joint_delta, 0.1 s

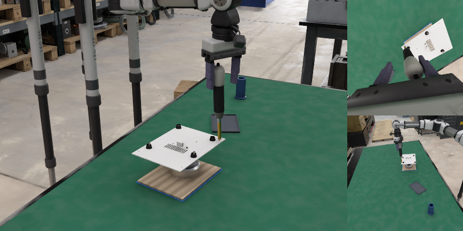R joints 70 101 -90 64 -80 96 25, 745 -387 276, -2 1 -100, -50 -86 0, 70. Torso joints 677. Base. Camera 1157 -1436 670, -43 81 -40, 88 47 -1

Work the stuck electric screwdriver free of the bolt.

R506505505509502499504500
